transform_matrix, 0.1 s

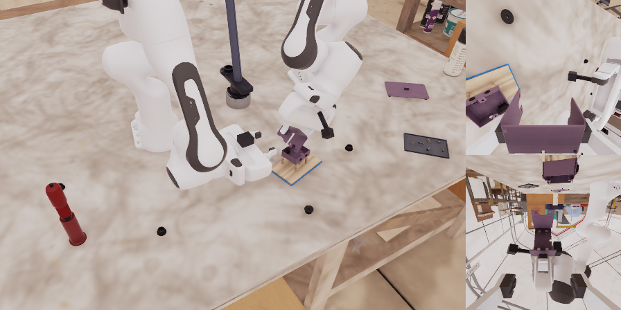R 439 -165 959, 0 100 0, -100 0 0, 66. L 440 -59 954, 0 -58 -82, 0 -82 58, 75. Camera 1107 -635 1705, -63 34 -70, 48 88 0
right matrix: -0.003 -1.000 0.001 0.439 -0.004 0.001 1.000 -0.165 -1.000 0.003 -0.004 0.959; gripper: 0.066
left matrix: 1.000 0.001 -0.005 0.440 -0.002 -0.815 -0.579 -0.059 -0.005 0.579 -0.815 0.954; gripper: 0.075

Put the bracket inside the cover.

right matrix: -0.002 -1.000 -0.001 0.439 -0.002 -0.001 1.000 -0.169 -1.000 0.002 -0.002 0.959
left matrix: 1.000 0.001 -0.005 0.440 -0.002 -0.816 -0.578 -0.059 -0.004 0.578 -0.816 0.954; gripper: 0.066
